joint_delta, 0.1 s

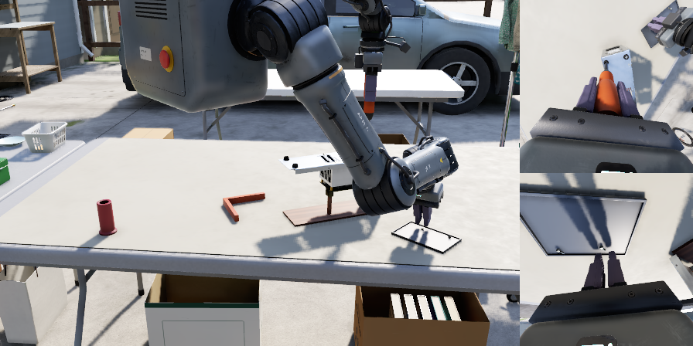R joints 21 21 -25 79 -49 -56 53, 558 -182 31, 35 13 -93, -35 94 0, 12. L joints 117 1 -130 74 -58 36 -60, 568 37 327, 0 0 -100, -70 -71 0, 35. Torso joints 484. Base. Camera -522 -924 642, 55 75 -36, 80 -60 -2

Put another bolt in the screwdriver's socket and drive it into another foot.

R500500500499500500500500 L499498499497500500499490
